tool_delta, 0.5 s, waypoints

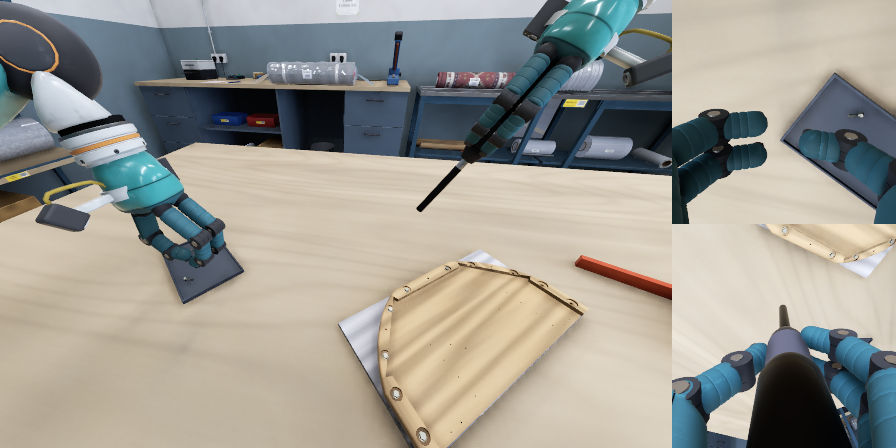R 195 83 305, -45 89 5, -51 -21 -84, 18, tips 0 -17 144, 12 19 146, -12 17 146. L -194 225 224, 25 96 -7, -92 26 29, 19, tips 0 18 129, 12 -18 130, -12 -18 130. Base. Head 12 36. Camera 298, 0 59 81, 100 0 0

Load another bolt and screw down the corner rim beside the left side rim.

R500501499500500500485t500529484i500474488m500480491 L486555526475506538481t500481492i500515493m500515493 B500500500 E500500
